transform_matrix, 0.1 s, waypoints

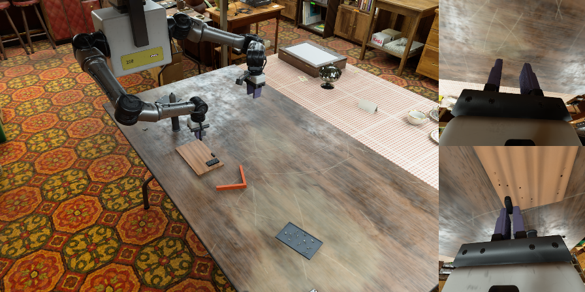R 368 122 77, -11 1 -99, -11 -99 0, 9. L 480 367 283, 0 0 -100, -100 -1 0, 35. Base. Camera 1601 -513 1083, -67 41 -62, 54 84 -2
right matrix: 0.988 -0.112 -0.105 0.368 -0.111 -0.994 0.014 0.122 -0.106 -0.002 -0.994 0.077; gripper: 0.009
left matrix: 0.013 -1.000 0.003 0.480 -1.000 -0.013 -0.001 0.367 0.002 -0.003 -1.000 0.283; gripper: 0.035
base: 0.000 0.000 0.000

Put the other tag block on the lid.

right matrix: 0.994 -0.036 -0.103 0.388 -0.036 -0.999 0.007 0.136 -0.103 -0.003 -0.995 0.047; gripper: 0.000
left matrix: 0.013 -1.000 0.003 0.480 -1.000 -0.013 -0.003 0.367 0.003 -0.003 -1.000 0.283
